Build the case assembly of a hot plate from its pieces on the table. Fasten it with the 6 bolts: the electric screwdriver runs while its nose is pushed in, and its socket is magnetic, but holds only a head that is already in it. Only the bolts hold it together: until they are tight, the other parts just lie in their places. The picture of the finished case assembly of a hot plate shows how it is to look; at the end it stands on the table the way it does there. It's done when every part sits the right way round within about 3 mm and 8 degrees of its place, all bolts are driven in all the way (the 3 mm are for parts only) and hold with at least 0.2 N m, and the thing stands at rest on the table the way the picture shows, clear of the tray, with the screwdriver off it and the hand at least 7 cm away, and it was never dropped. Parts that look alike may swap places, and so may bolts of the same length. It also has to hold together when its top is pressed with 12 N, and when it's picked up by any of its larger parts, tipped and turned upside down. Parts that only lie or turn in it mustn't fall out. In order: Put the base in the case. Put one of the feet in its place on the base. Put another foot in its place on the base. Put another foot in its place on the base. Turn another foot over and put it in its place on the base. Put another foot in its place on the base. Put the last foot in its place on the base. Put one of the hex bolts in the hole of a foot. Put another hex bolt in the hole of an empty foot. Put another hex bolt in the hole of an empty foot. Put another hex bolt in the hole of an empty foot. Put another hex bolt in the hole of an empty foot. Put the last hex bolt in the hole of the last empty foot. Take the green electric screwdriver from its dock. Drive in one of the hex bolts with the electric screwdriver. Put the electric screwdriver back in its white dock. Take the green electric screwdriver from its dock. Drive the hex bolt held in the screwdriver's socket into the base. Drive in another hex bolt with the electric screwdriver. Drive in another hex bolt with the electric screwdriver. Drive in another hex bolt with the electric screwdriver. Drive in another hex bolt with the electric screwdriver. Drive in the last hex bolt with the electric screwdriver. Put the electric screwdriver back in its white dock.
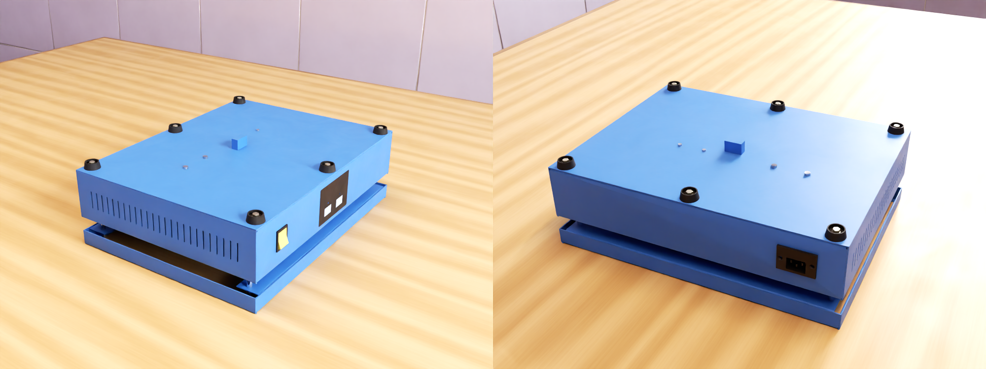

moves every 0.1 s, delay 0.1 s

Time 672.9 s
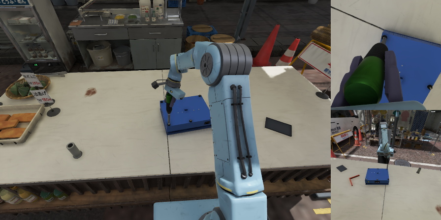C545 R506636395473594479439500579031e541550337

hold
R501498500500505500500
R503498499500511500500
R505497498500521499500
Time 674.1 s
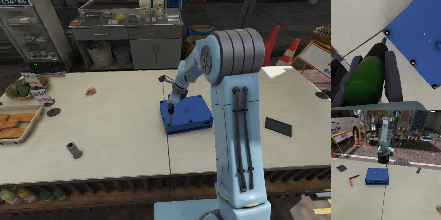C545 R512635393469594513539500592031e536537322

hold
hold
hold
hold
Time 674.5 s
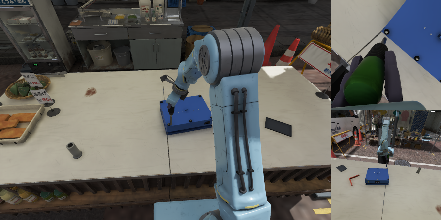C545 R512635393470594515544500590031e536537322

hold
hold
hold
hold
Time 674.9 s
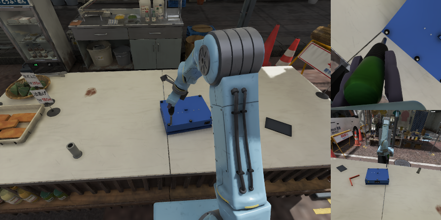C545 R512635393470594515544500590031e536537322

hold
hold
hold
hold
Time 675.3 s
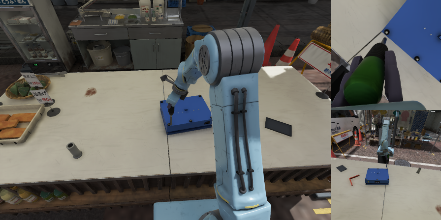C545 R512635393470594515544500590031e536537322

R500499500
R499500501
R498501503
R496502506
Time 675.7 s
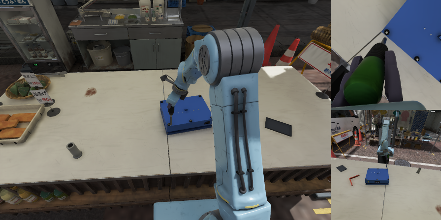C545 R512635394470594515544500590031e535537322

R495503507
R495503506
R496503504
R498502502
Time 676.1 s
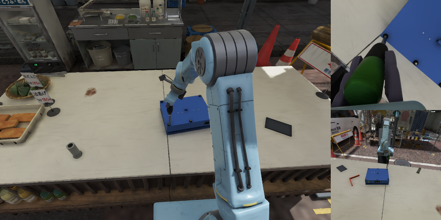C545 R510637396470594514544500590031e534539325

R500501501
hold
hold
R500499501
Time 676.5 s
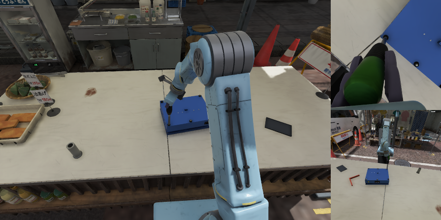C545 R510637396470594514544501590031e534540325

hold
hold
hold
hold
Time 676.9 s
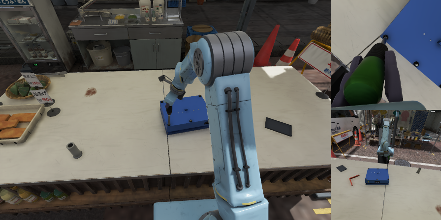C545 R510637397470595514544501590031e534540325

hold
hold
hold
R500499501
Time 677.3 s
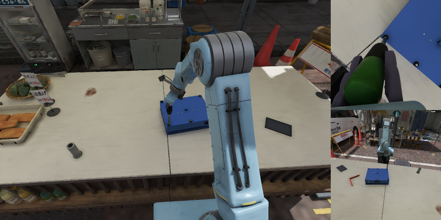C545 R510637397470595514544501590031e534540325

R499499503
hold
R499499503
hold
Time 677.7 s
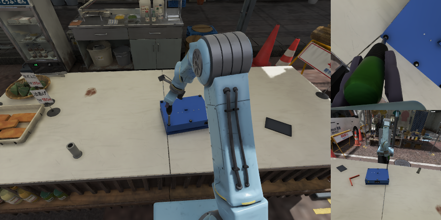C545 R510637397471595513544502590031e533540326

hold
hold
hold
hold
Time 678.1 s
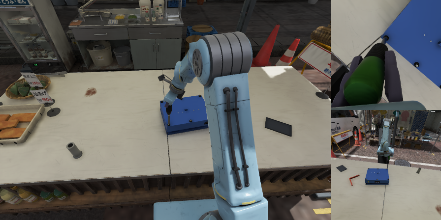C545 R509637397470594513544502590031e534540326

R501500501
hold
hold
hold
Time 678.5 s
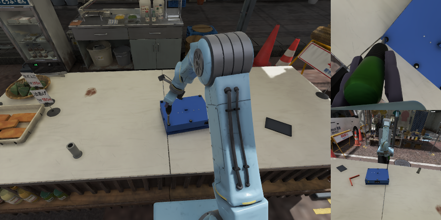C545 R509637397469594514544501590031e534540326

R502499500
R502499500
R503500501
R502500500
